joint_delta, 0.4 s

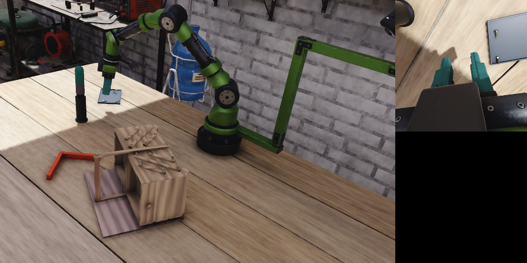R joints 53 38 -31 89 12 63 -67, 150 -480 92, 10 -10 -99, -69 -72 1, 29. Camera 1016 626 708, -71 -51 -49, -63 77 12

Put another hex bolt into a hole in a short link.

R552668384329604611414500
